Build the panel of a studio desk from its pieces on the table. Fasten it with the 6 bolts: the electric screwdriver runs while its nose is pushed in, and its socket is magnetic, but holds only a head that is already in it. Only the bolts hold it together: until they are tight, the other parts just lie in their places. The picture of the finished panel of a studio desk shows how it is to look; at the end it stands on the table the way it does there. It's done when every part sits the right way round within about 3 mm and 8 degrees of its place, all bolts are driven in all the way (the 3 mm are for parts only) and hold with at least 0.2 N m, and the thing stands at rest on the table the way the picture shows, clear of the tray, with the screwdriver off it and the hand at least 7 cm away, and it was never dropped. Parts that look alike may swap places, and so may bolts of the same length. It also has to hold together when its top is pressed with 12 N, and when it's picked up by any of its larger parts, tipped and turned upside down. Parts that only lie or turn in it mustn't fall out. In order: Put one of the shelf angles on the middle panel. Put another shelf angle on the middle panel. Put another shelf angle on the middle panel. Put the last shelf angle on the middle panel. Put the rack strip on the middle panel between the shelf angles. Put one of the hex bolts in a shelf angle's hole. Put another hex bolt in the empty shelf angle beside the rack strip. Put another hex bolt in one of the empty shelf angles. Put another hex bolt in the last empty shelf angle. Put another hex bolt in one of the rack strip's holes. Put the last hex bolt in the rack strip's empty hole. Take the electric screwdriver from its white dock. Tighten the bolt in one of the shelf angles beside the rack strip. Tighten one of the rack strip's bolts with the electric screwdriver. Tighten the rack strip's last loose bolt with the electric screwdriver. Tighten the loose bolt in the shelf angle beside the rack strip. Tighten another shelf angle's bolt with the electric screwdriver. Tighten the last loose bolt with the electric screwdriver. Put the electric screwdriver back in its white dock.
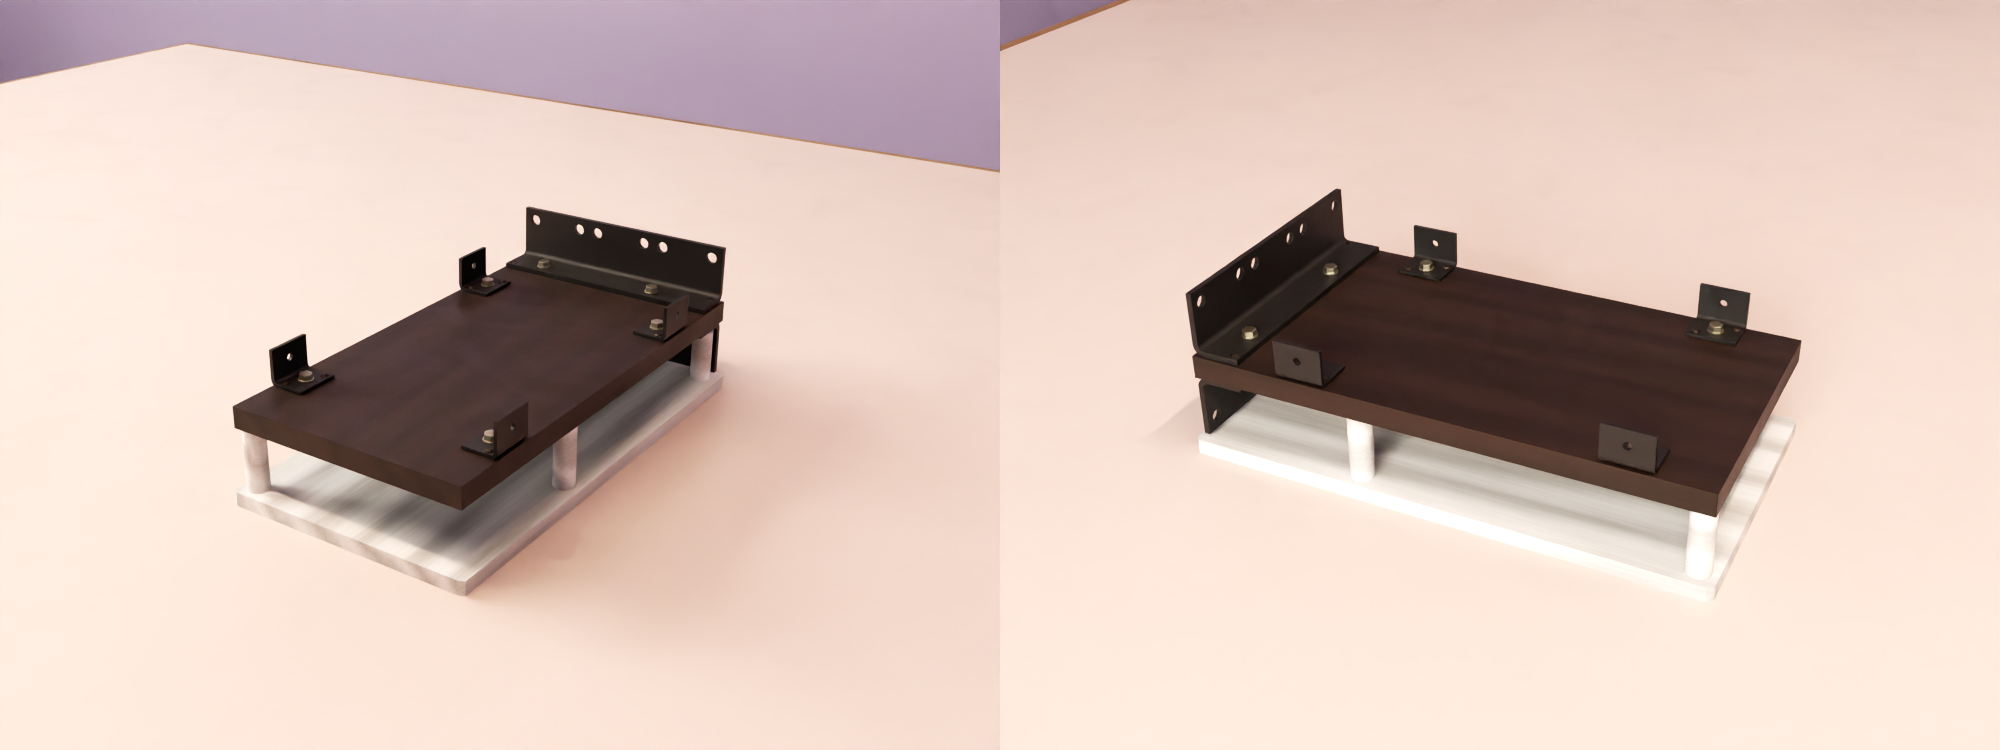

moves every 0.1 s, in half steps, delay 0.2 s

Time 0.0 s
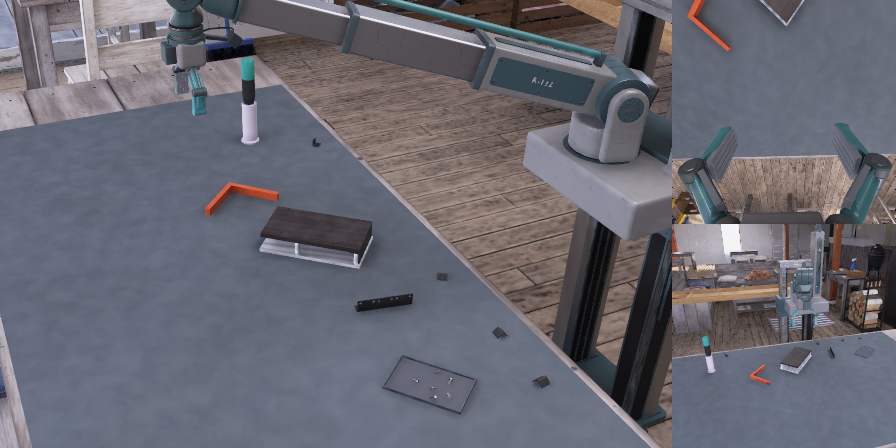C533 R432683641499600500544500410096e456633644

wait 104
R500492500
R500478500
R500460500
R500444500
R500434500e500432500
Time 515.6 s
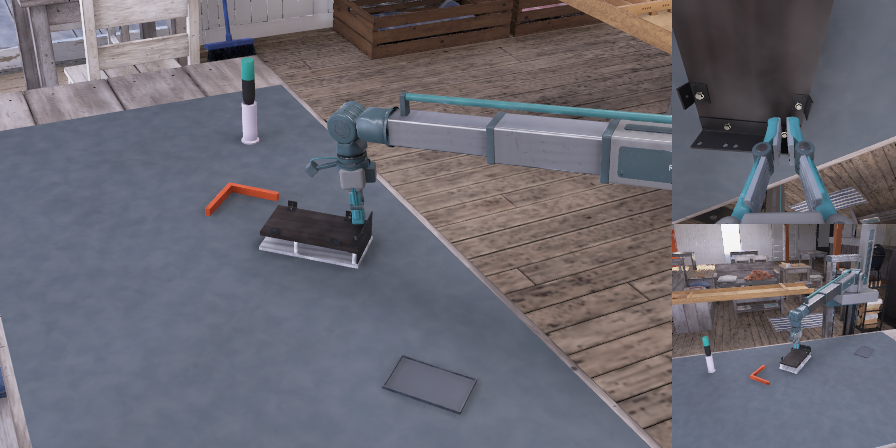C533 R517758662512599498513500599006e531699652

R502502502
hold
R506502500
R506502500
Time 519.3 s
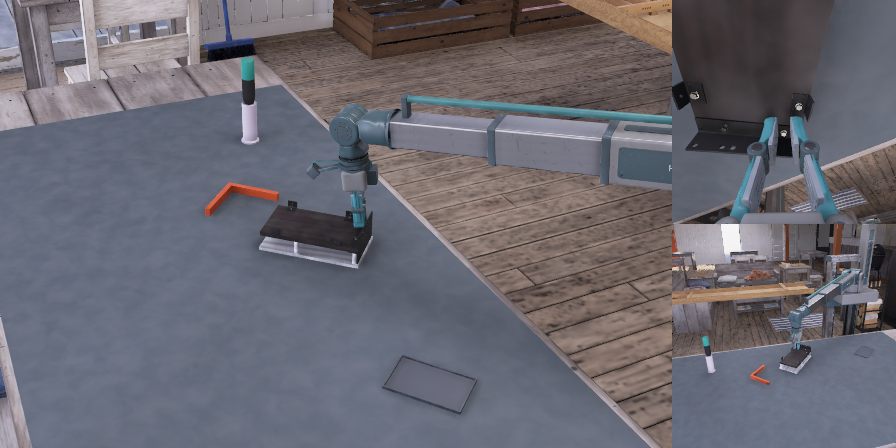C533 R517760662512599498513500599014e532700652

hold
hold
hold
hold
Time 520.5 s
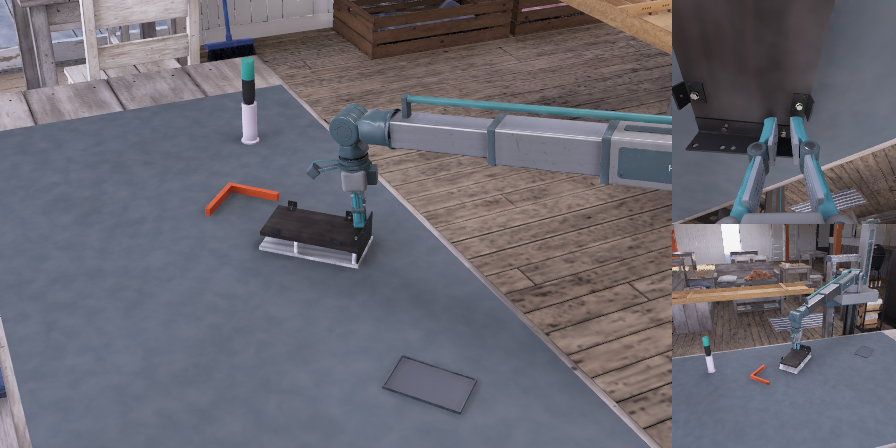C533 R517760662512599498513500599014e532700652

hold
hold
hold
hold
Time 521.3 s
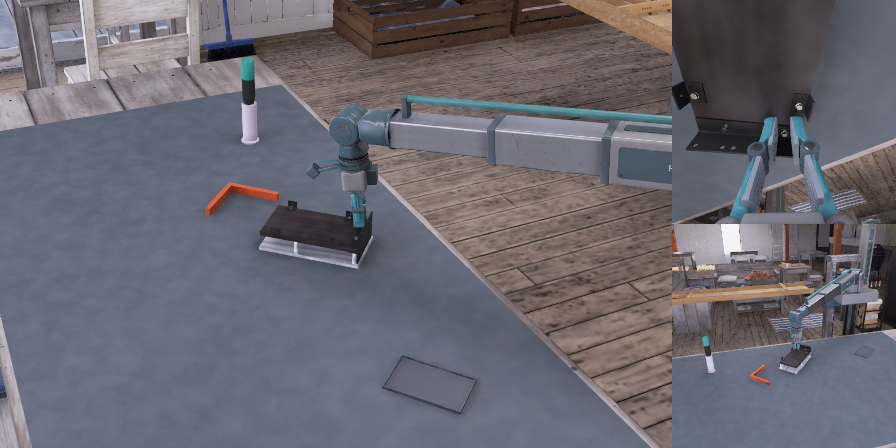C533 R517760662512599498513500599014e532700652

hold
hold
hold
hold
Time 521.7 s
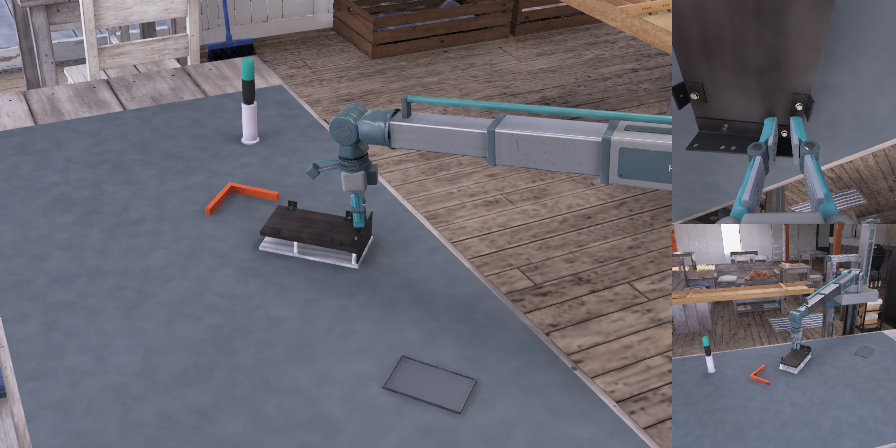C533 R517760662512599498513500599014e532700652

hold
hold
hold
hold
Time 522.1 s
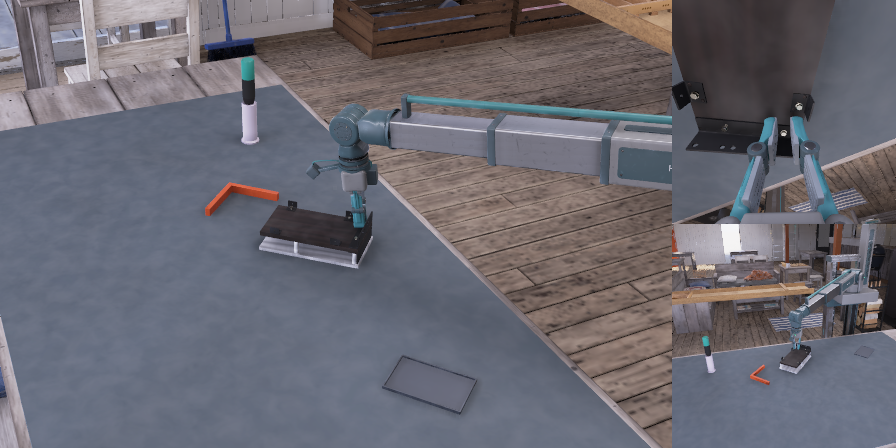C533 R517760662512599498513500599014e532700652

hold
hold
hold
hold
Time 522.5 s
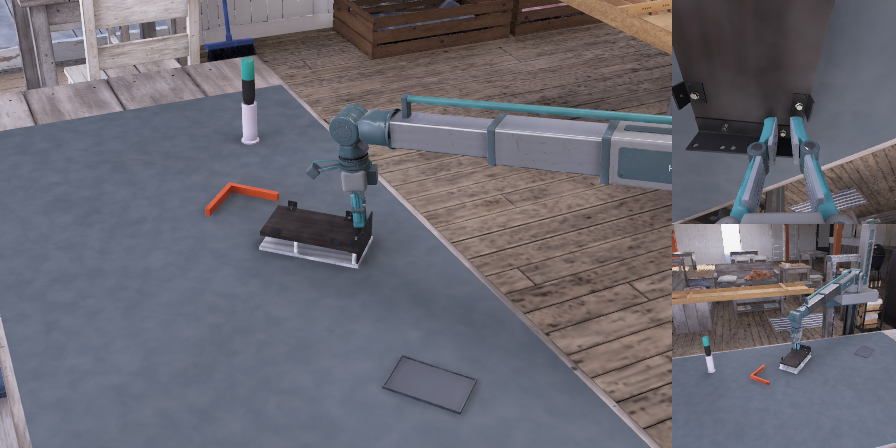C533 R517760662512599498513500599014e532700652

hold
hold
hold
hold
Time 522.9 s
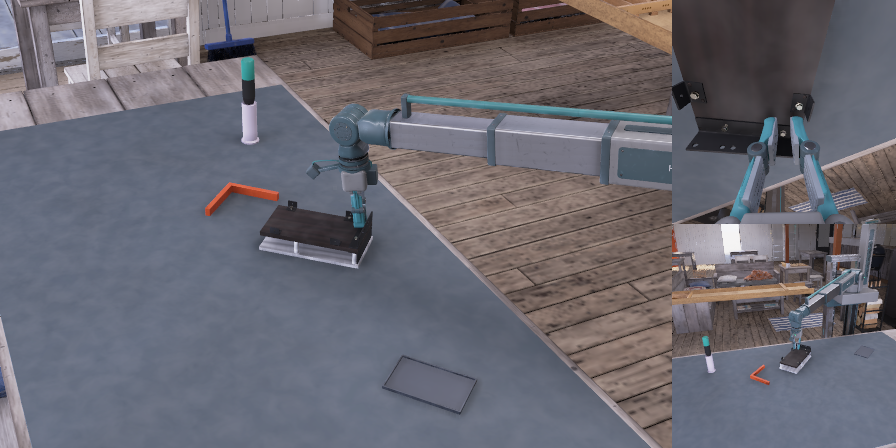C533 R517760662512599498513500599014e532700652

hold
hold
hold
hold
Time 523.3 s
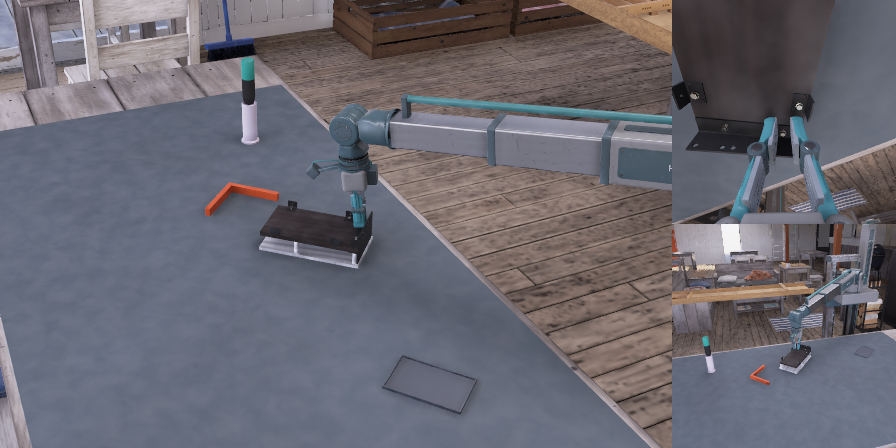C533 R517760662512599498513500599014e532700652

hold
hold
R500498500
R500494500
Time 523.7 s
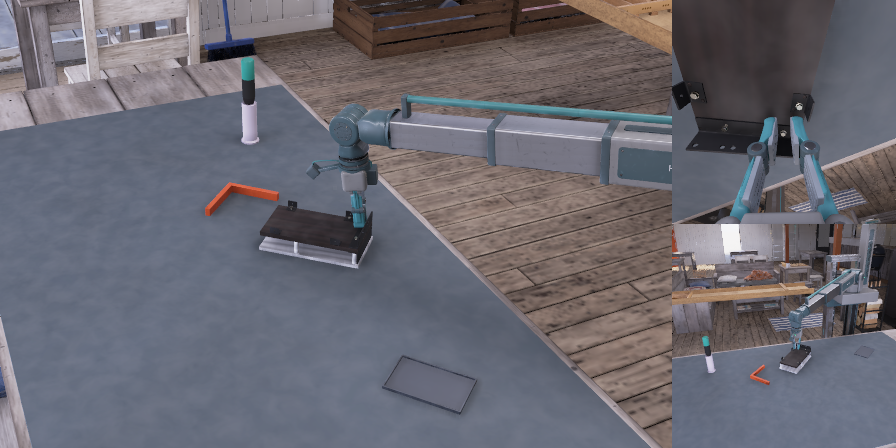C533 R517760662512599498513500599014e532700652

R500484500500500500504
R498468500
R498452500
R500438500
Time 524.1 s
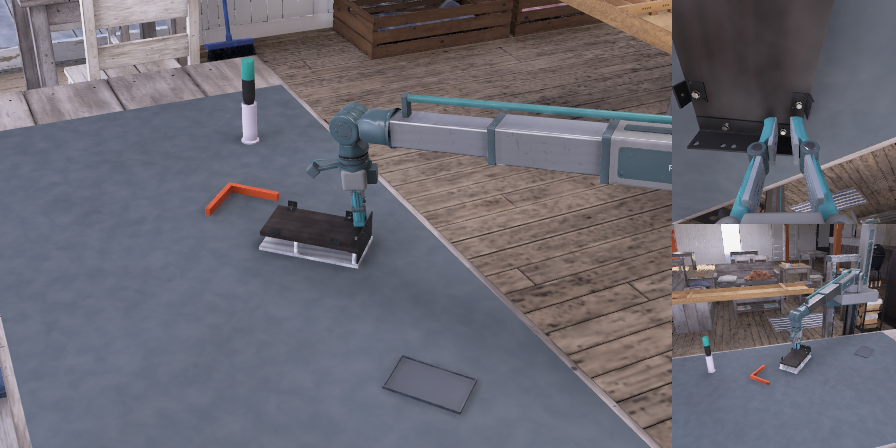C533 R517759662512599498513500599015e532699652

R500434500
R502442500
R502458500
R500478500500500500503
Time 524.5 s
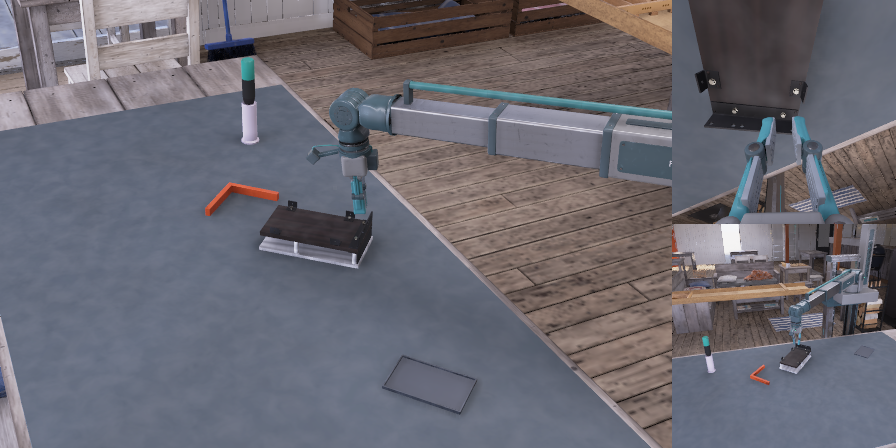C533 R517749662512599498513500599018e532691652

R500490500500500500503
R500498500500500500503
R500500500500500500496
hold
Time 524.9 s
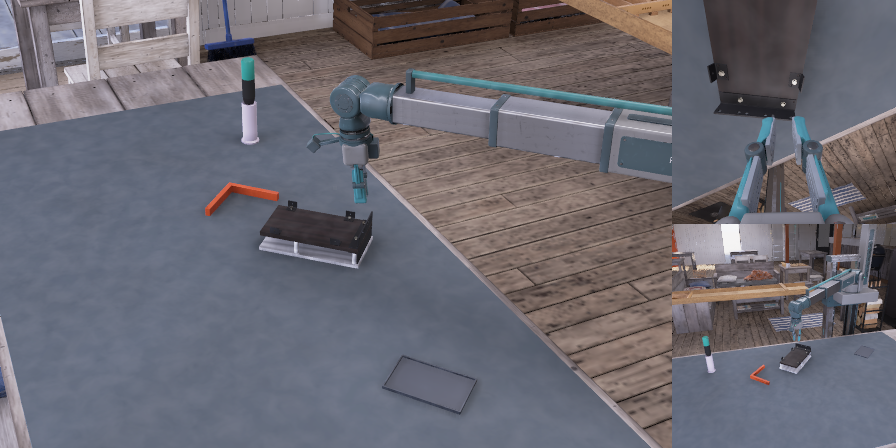C533 R517744662512599499513500599021e532686652

hold
hold
hold
hold
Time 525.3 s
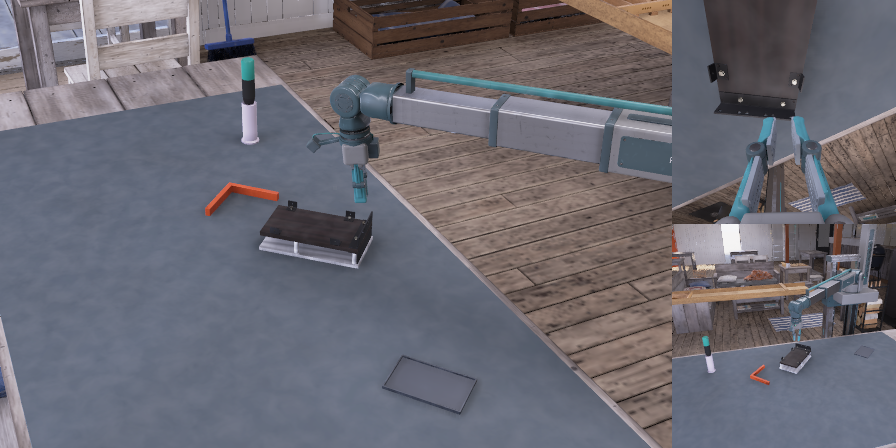C533 R517744662512599499513500599017e532686652

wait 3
B500499500
B500494500
B500485500
B499475500
B499465500
B500456500
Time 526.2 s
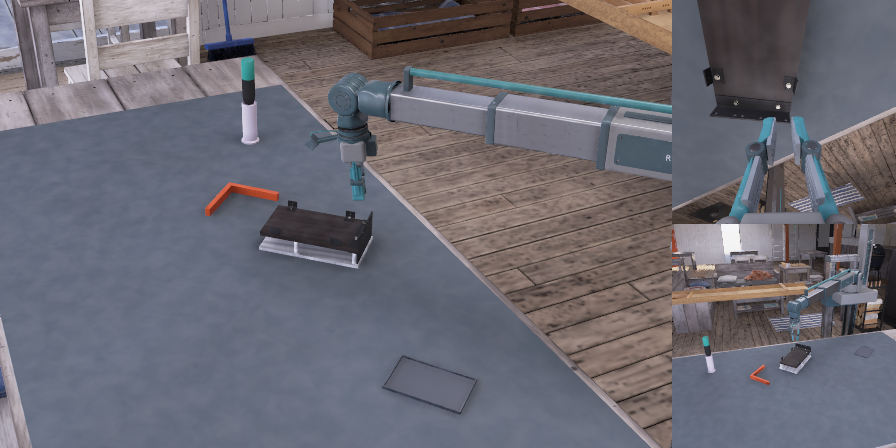C533 R516743666512599499513500599017e531686654

R498502500 B500448500
B500442499
B499438499
B499435500
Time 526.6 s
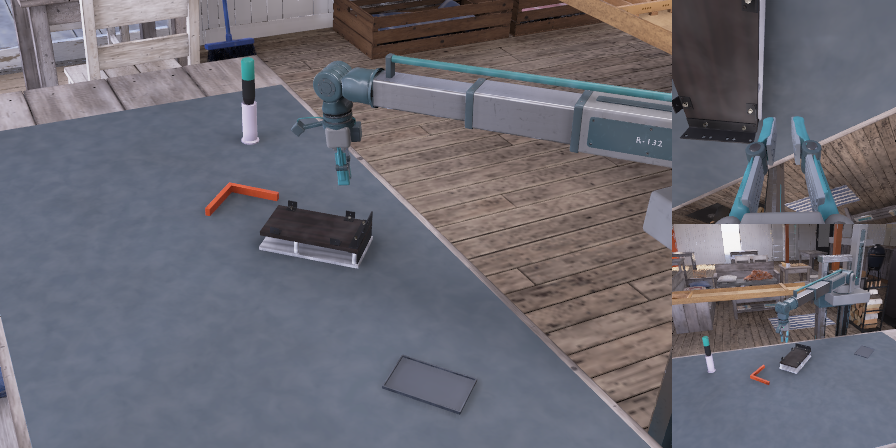C533 R507744684512599499513500599017e523686670

B500432500
B500432500
B500433499
B500436499
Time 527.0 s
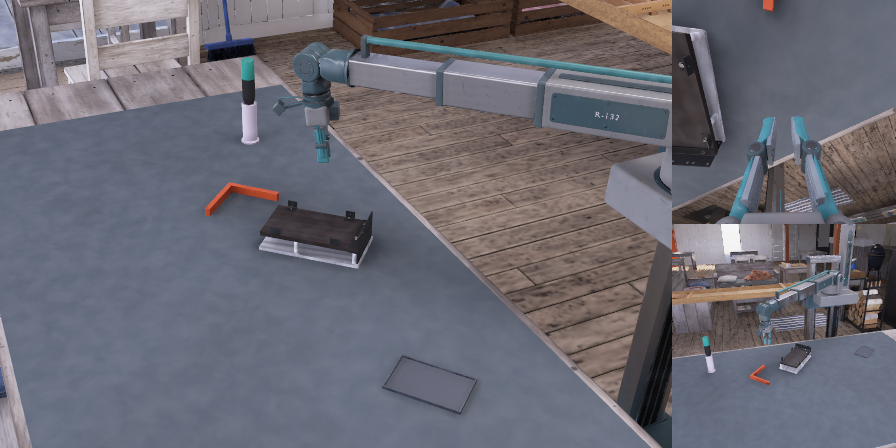C533 R495744710512599499513500599017e511686696

B499440500
B499445500
B500452500
B500460500
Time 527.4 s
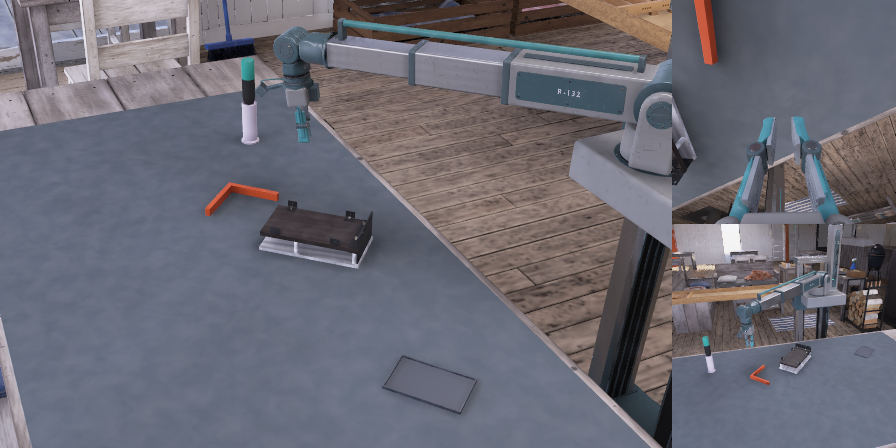C533 R483744736512599498513500599017e499686722

B500469500
B500479500
B500489500
hold
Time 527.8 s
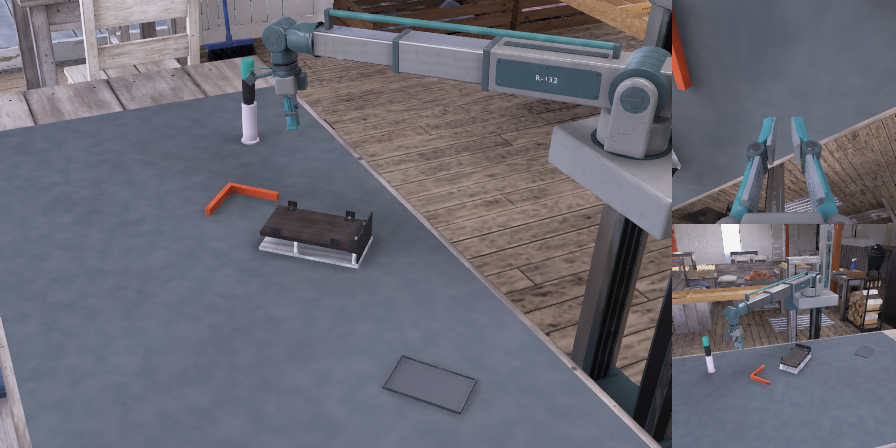C533 R476744750512599498513500599017e491686738

hold
hold
hold
hold
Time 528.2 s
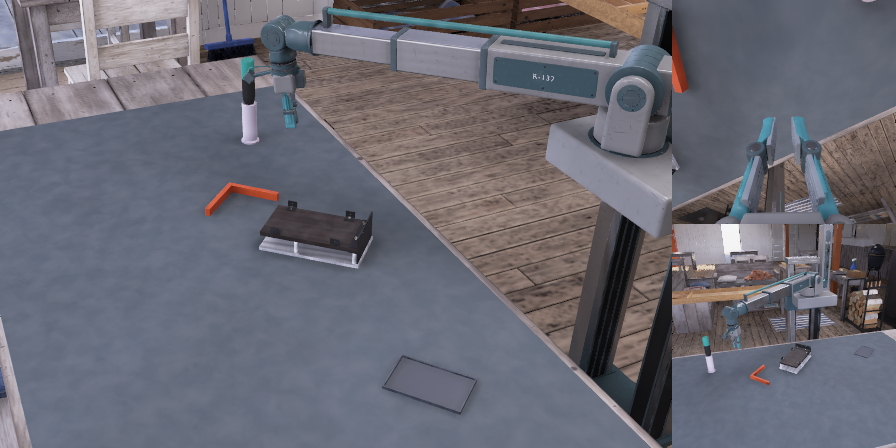C533 R475744751512599498513500599017e490686741

hold
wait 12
R500498502500500500505
R498488506
R494474514500498502512
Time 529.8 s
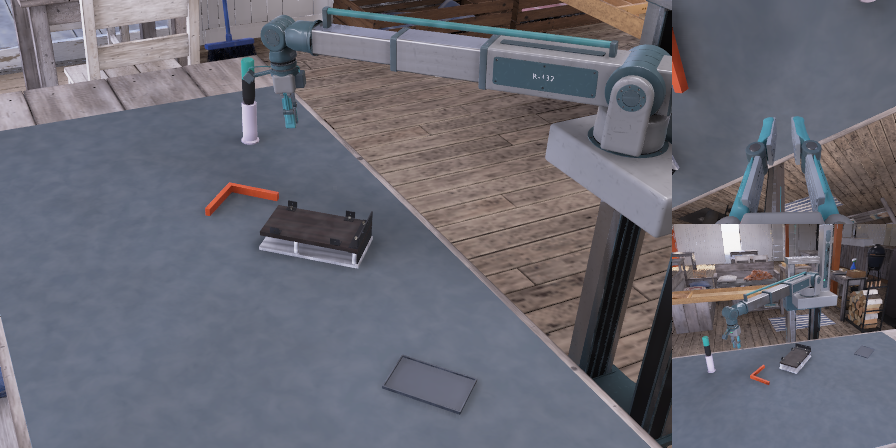C533 R475744752512599498513500599017e490686741

R489452526500498504500
R485432540500498506511
R479412553500496508500
R475400559500496510515
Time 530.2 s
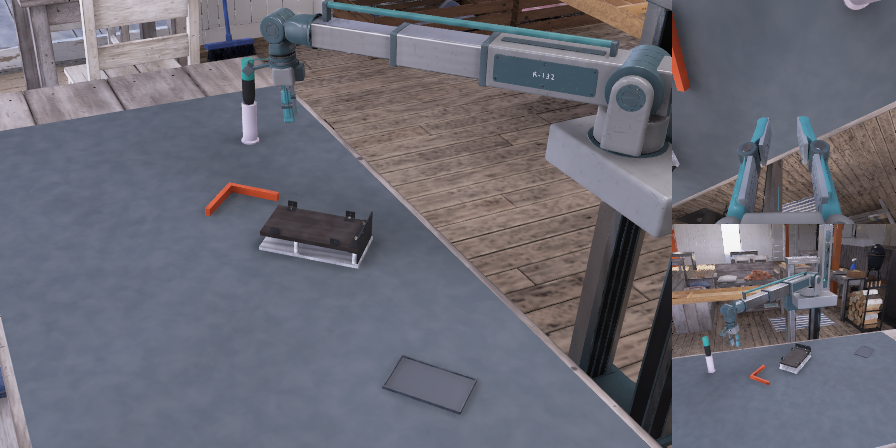C533 R474738754510599499512500599031e490682742

R474392561500494510500
R472392563500496510512
R466402563502496510500
R454420563502496508505
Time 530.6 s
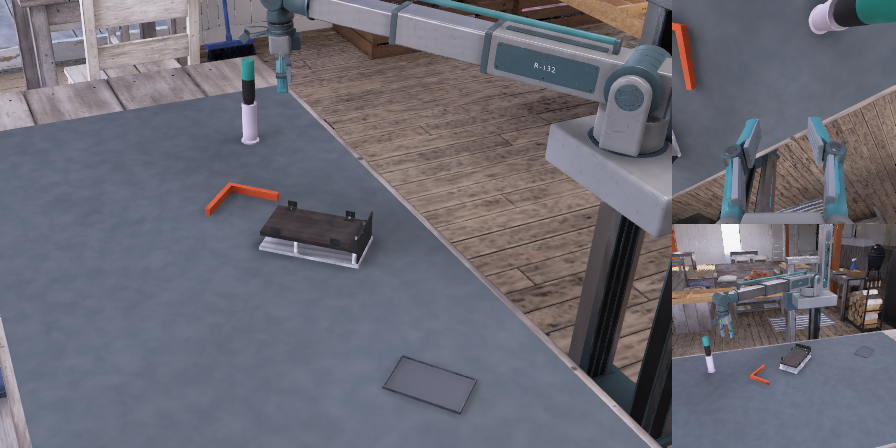C533 R470721764505600499510501600055e489668751

R440450564502496506500
R428478564500498504500
R424502562500498504500
R425514554500500502503
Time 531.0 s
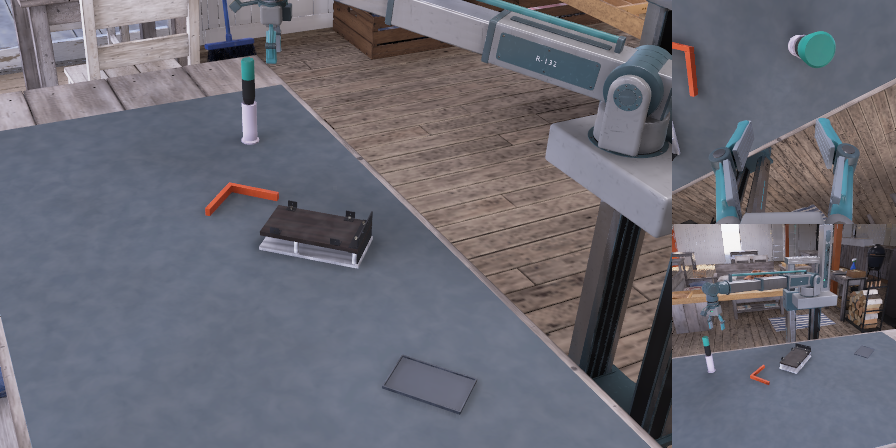C533 R462708775500600500507500600067e484654761

R441516540500500502500
R461512525
R480506513
hold
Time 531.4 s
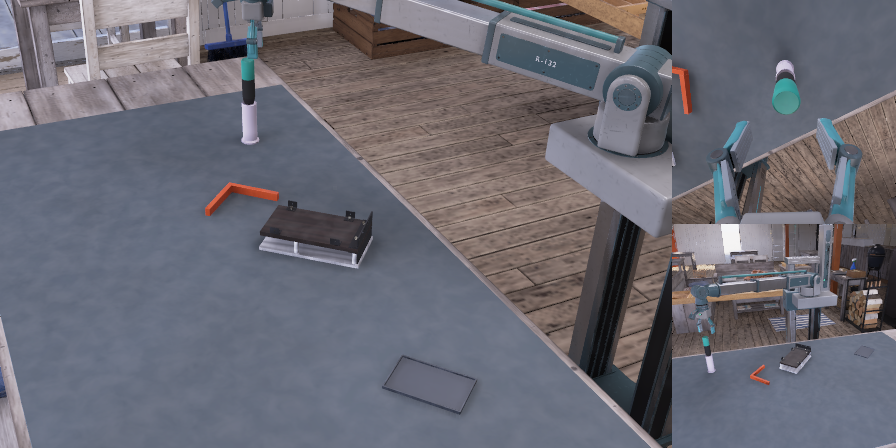C533 R450710784499600500507500600070e472655770

hold
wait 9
R500500500500500500503
R498504500500500500503
R496512500500500500492
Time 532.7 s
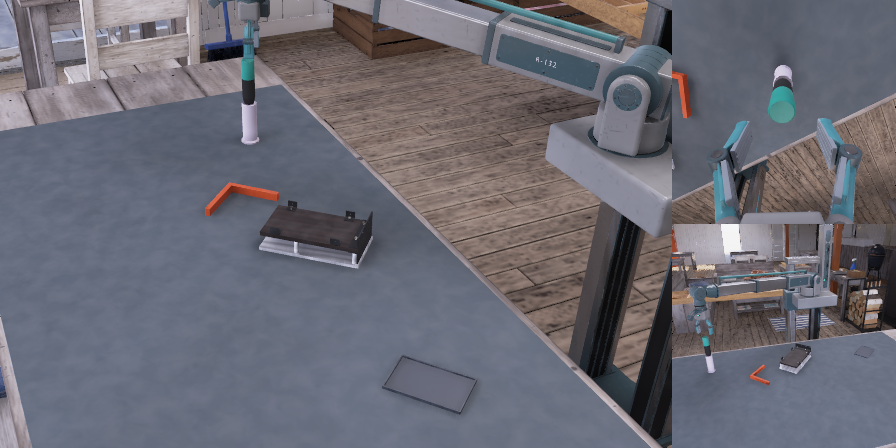C533 R448710785499600500507500600070e470656772

R490528500
R488542498500500500482
R488560498
R490570500500500500495
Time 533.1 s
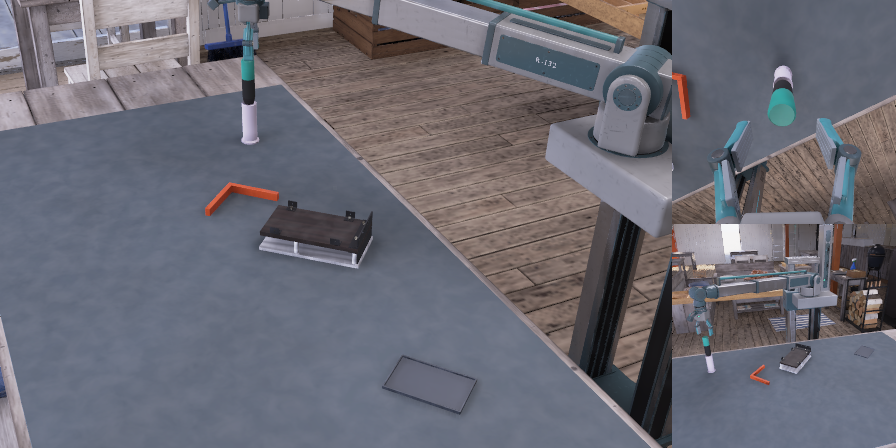C533 R448712785499600500507500600062e469658772

R494576502
R496570502
R498560500
R498546500500500500497
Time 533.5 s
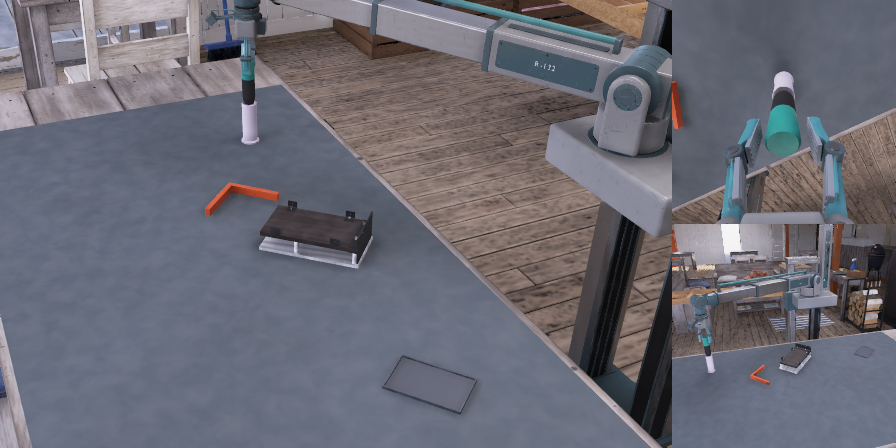C533 R446723785499600500507500600049e467667772

R500530500
R500518500
R502508500
hold
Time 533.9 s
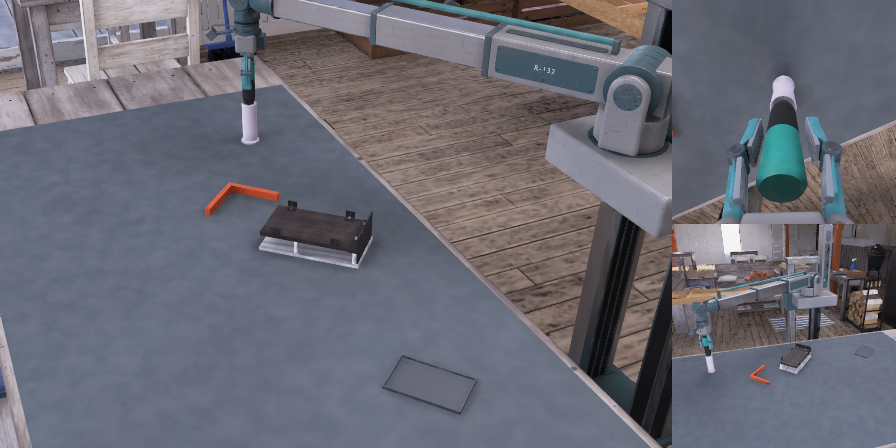C533 R445732785499600500507500600046e467676772

R500500500500500502460
R500500500500500500460
R500500500500500500462
hold
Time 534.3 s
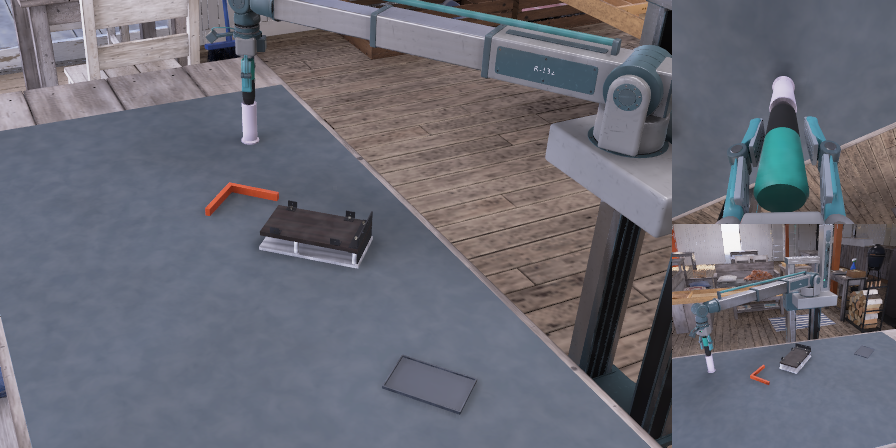C533 R446733785499600500507500600038e467676772

hold
hold
hold
hold
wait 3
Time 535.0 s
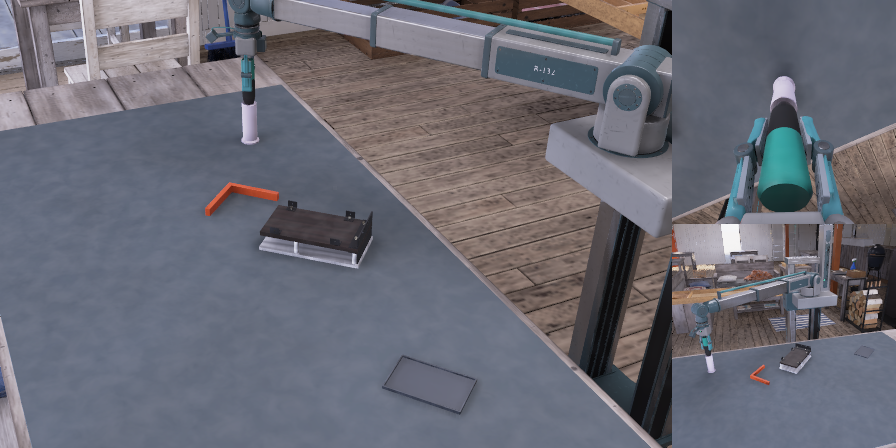C533 R445733785499600499507501600034e467676772

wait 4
R500500502
R500496502
R500490502
R502476502
R502456502
R502436500
R502418500
R502404498
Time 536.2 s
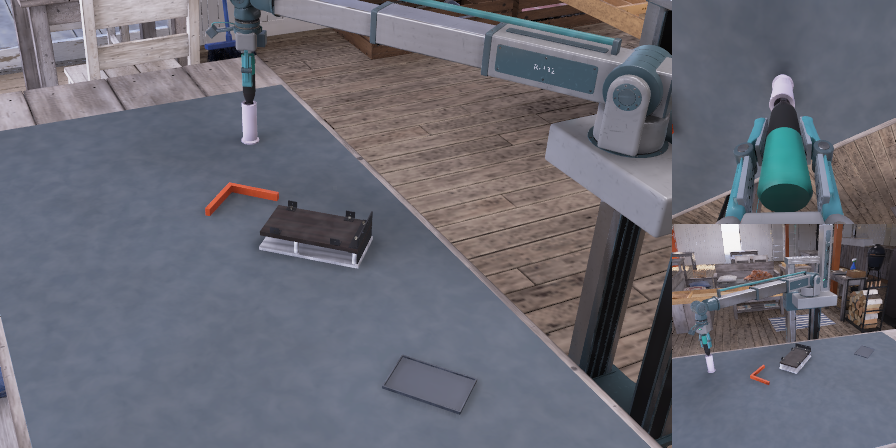C533 R446729785499600500507500600034e467674772

R504396496
R504398490498498500500
R506404482498496500500
R513424466500490500500
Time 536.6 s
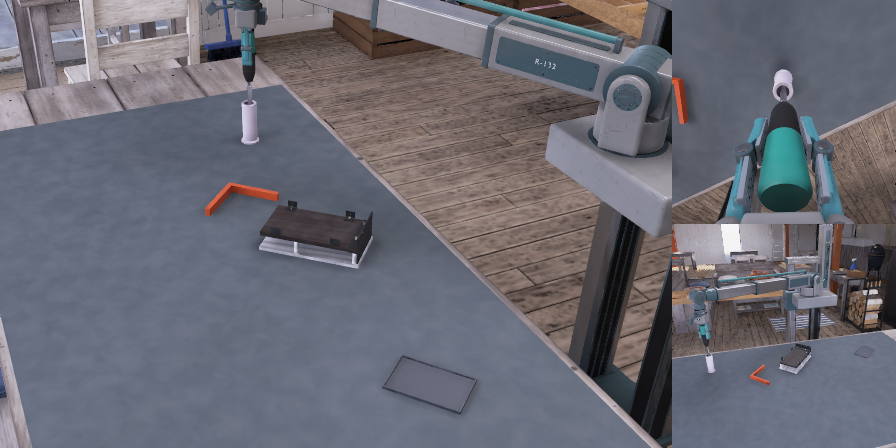C533 R446713785499600500507500600034e468660772

R525446445500482500500
R540472423500474500500
R552490407500470500500
R559504394500466500500
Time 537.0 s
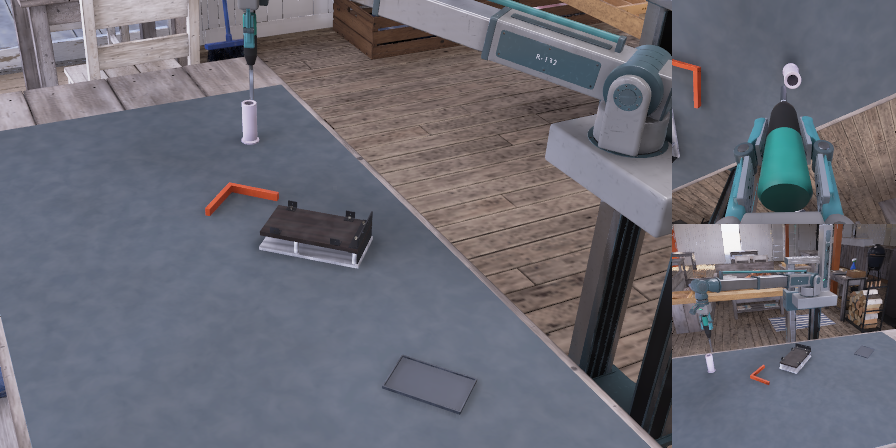C533 R449701778499600499500501600034e470648767

R561506390500464500500
R563508392500464500500
R565508392500464500500
R565508392500464500500
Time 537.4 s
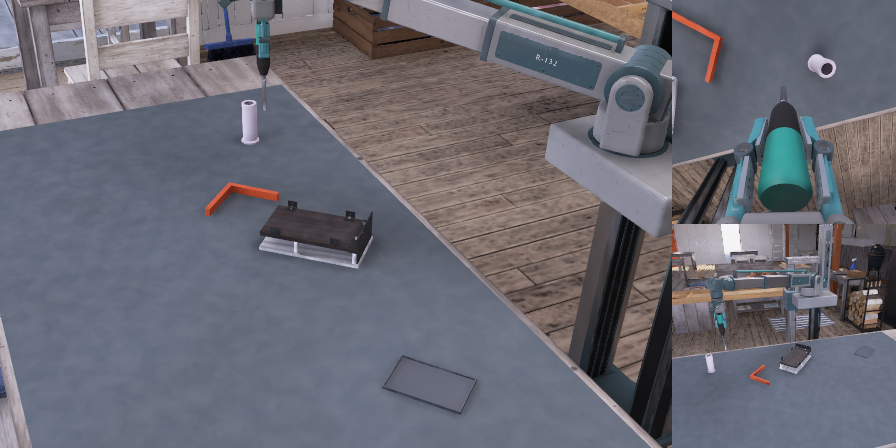C533 R459701761499600499480500598034e480648751

R565506390500464500500
R563506390498464500500
R563508390498466500500
R565508388498466500500
